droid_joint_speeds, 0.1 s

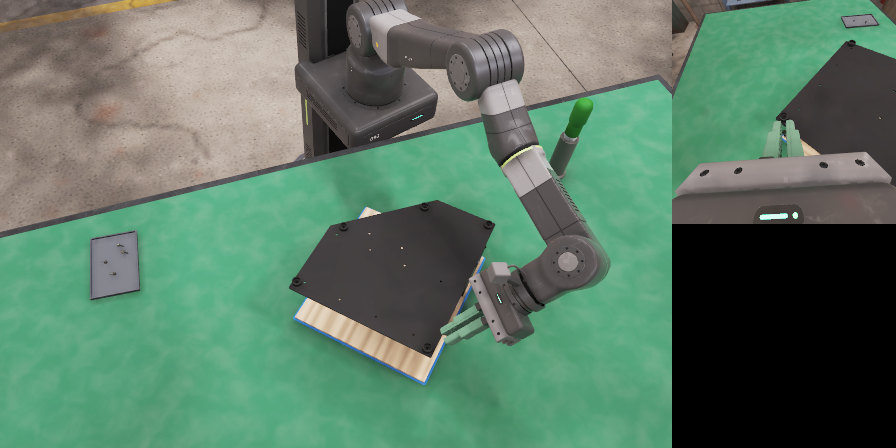R joints 9 71 30 -46 89 -76, 739 -321 163, -23 -70 -68, -95 30 0, 6. Torso joints 380. Camera 996 -699 1057, -49 31 -81, 53 85 0

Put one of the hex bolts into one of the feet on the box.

[0.09, -0.02, 0.04, -0.02, -0.08, -0.04, 0.95, 0.000]
